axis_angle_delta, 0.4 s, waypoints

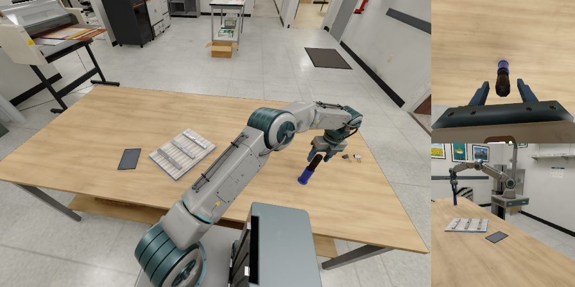R -422 -471 184, 1 0 -100, -99 -17 -1, 62. Base. Head -80 47. Camera -63 71 784, 12 -67 -73, -98 -17 0

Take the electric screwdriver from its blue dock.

position: 0.0 -0.1 -4.7; rotation: -0.77 0.47 0.42 0.1
base: 0.0 0.0 0.0
